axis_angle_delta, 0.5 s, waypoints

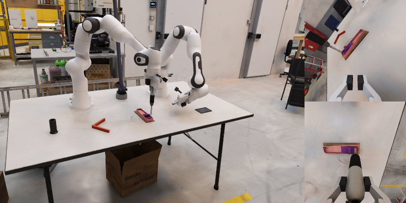R 493 36 229, 0 0 -100, 100 0 0, 30. L 464 239 94, -24 -90 -37, -63 43 -64, 9. Camera 1811 -700 746, -81 45 -37, 47 88 5

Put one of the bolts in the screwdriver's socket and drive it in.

right position: 0.0 0.0 -0.5; gripper: 2.0
left position: 0.5 5.5 0.0; rotation: 0.18 -0.86 -0.47 34.5; gripper: 0.9
